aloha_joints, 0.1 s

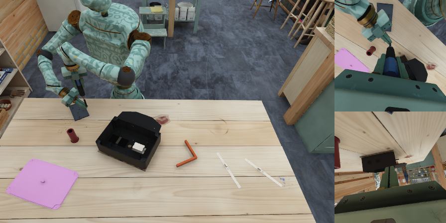R joints 61 28 -75 94 118 -55 137, 430 48 134, -15 83 -54, -98 -18 0, 2. L joints 99 24 -77 107 140 -128 1, 426 63 308, 1 -1 -100, -78 62 -2, 27. Torso joints 319. Base. Camera 946 849 1083, -59 -28 -76, -48 88 4
[1.724, 0.415, -1.341, 1.875, 2.436, -2.229, 0.019, 0.25, 1.062, 0.497, -1.308, 1.643, 2.055, -0.966, 2.396, 0.02, 0.319, 0.000, 0.000, 0.000]

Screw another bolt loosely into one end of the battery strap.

[1.757, 0.420, -1.382, 1.876, 2.422, -2.174, 0.151, 0.00, 1.062, 0.498, -1.306, 1.645, 2.058, -0.965, 2.396, 0.00, 0.320, 0.000, 0.000, 0.000]
